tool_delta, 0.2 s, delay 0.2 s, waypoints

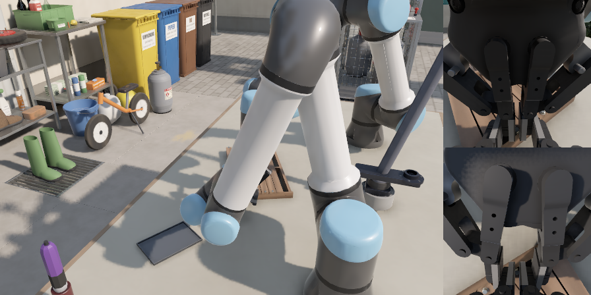R 79 642 956, -2 100 -1, -87 -1 50, 4. L 69 647 941, 51 34 79, 84 0 -55, 31. Camera 1454, -1 47 88, 100 2 0

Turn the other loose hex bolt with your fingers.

R493497521501498497496 L500499500499500500469
